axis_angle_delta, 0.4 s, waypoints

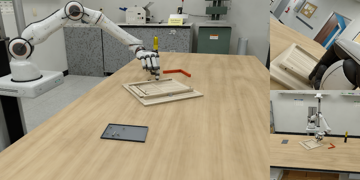R 788 174 797, 34 -42 -84, 53 -66 54, 0, tips 30 63 114, 24 68 177, 9 62 105, -14 57 94, -31 56 84. Base. Camera 1032 -1024 1167, -28 90 -34, 96 29 -1

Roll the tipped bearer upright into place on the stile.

position: 0.5 -0.7 -0.3; rotation: -0.46 0.67 -0.58 0.2; thumb: 0.0 0.0 0.0; index: 0.0 -0.1 0.0; middle: 0.0 0.1 0.0; ring: 0.0 0.0 -0.1; little: 0.0 0.0 0.0
base: 0.0 0.0 0.0
